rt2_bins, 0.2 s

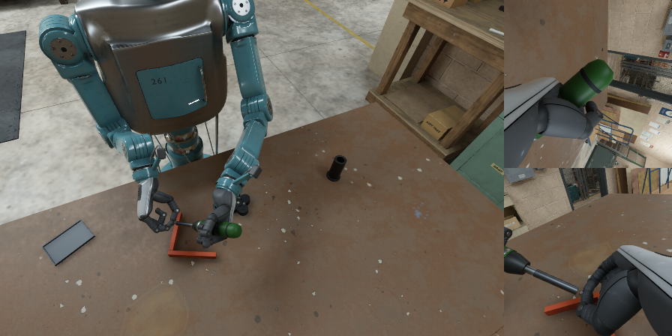R 535 -133 98, 59 53 -61, 58 -80 -14, 0, tips 18 41 105, 19 52 108, 7 45 63. L 652 -104 227, 32 -85 42, -63 13 76, 0, tips 35 -64 102, 20 -38 67, 6 -38 66. Base. Camera 893 -102 744, -54 28 -79, 43 90 3

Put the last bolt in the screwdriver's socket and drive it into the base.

0 128 127 127 130 116 134 254 128 128 128 128 128 128 128 128 128 128 128 128 128 128 128 255 128 128 128 128 128 128 128 128 128 128 128 128
